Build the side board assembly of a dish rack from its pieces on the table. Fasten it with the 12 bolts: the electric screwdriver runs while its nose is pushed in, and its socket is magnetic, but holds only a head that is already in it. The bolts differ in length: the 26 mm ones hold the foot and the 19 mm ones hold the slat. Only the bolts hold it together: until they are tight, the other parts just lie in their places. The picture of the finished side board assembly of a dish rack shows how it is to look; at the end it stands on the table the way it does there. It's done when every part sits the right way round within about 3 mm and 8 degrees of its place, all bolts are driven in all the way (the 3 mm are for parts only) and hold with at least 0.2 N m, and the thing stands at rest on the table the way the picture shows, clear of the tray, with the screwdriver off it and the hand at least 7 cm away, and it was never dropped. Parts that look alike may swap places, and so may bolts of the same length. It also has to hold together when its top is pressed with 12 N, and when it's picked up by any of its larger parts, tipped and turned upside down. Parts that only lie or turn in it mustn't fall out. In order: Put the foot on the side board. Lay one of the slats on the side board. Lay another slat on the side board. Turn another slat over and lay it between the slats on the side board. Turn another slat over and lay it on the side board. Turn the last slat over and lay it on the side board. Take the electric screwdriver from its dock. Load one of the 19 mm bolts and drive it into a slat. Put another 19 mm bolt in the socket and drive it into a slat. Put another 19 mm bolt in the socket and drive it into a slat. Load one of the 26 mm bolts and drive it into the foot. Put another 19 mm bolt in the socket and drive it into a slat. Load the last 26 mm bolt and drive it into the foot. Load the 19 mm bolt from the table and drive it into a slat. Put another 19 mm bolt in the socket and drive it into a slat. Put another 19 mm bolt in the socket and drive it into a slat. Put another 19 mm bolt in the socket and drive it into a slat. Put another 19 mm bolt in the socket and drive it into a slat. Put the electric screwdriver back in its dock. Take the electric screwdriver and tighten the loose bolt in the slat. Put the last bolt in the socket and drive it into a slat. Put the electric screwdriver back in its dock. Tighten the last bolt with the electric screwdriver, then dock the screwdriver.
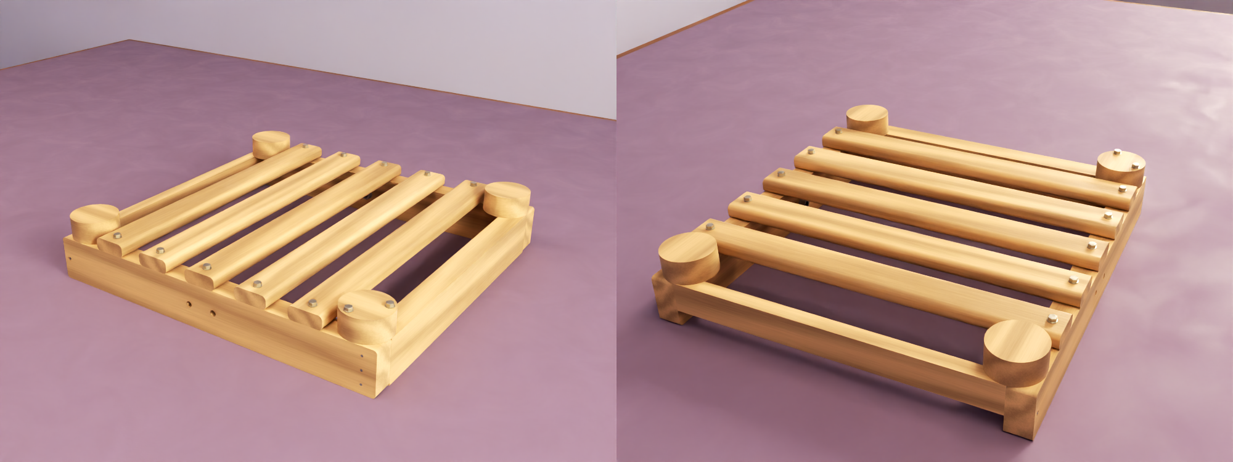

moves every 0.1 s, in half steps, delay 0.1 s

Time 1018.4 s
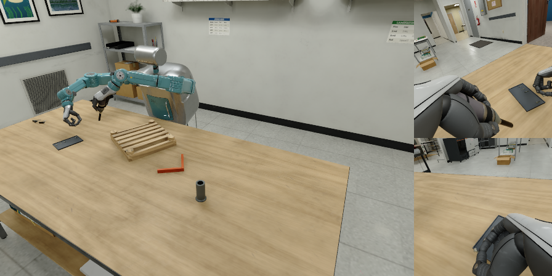C530 R300670602571570491462527412000t518539606i519552608m507545562e290629699 L350632578466589531567500574025t519473623i524433624m505433624e454607589

R524490518498486475500 L440516552515500524500e476520496
R522492514498490477500e493518503 L449518541511500519500
R517492511499490480500 L458518535507500514500
R513488509497492486500 L470510528505500510500
R511500509498496489500 L478516519503500507500
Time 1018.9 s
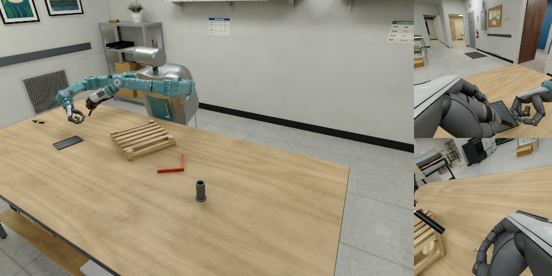C530 R307666606586551499480532407000t518539606i519552608m507545562e290634699 L334635591449576541567505574025t519473623i524433624m505433624e448611589

R505502503 L484516506
L491508503
hold
L499500502
hold
